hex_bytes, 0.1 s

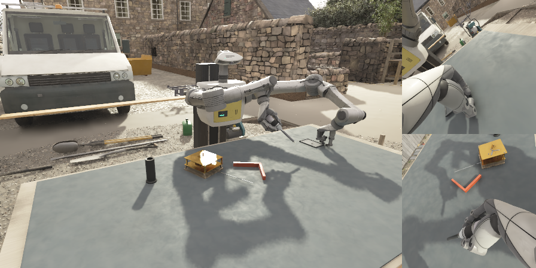R 395 404 1240, 72 63 -30, -69 59 -41, 20, tips 15 27 133, 27 64 136, 7 62 135, -12 47 60. L 713 544 1334, 0 100 0, 41 0 -91, 1, tips 18 -38 123, 19 -63 124, 7 -47 80, -11 -44 71. Base. Camera 549, 0 33 94, 100 1 0

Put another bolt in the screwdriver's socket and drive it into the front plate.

8698A176F71A85F8E5F5C800800800800800800800800800800800800800800800800800800FD9800800800800800800800800800800800800800800800
